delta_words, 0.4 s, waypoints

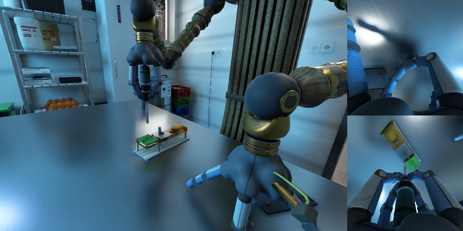R -101 116 602, 0 100 -1, -60 -1 -80, 24, tips 0 -21 178, 21 1 178, -1 23 178, -23 -1 178. L 166 336 272, 0 100 0, -62 0 -79, 9, tips 0 14 163, 146 0 158, 0 -14 163, -145 0 158. Base. Camera 345, 0 32 95, 100 -1 0

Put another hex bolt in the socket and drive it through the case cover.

R up 1 tipaway 0 close 14t502529480i462500471m502462472r539502472 L right 2 down 8 near 3 tipaway 0 close 1t500500500i499500500m500500500r501500500 B500500500
